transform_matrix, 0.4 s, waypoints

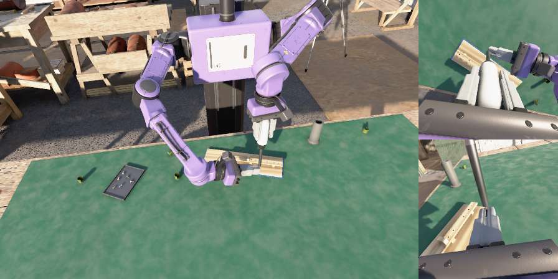R 581 7 78, -8 96 -26, 100 9 0, 1. L 581 21 246, 0 0 -100, 11 -99 0, 32. Base. Camera 1143 -174 779, -73 4 -68, 11 99 -7
right matrix: -0.025 0.996 -0.084 0.581 0.258 0.088 0.962 0.007 0.966 0.002 -0.259 0.078; gripper: 0.001
left matrix: 0.994 0.112 0.003 0.581 0.112 -0.994 -0.002 0.021 0.003 0.002 -1.000 0.246; gripper: 0.032
base: 0.000 0.000 0.000

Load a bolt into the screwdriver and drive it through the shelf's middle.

right matrix: -0.025 0.996 -0.084 0.581 0.256 0.087 0.963 0.006 0.966 0.002 -0.257 0.078; gripper: 0.000
left matrix: 0.819 -0.573 -0.001 0.580 -0.573 -0.819 0.002 0.019 -0.002 -0.001 -1.000 0.246; gripper: 0.022
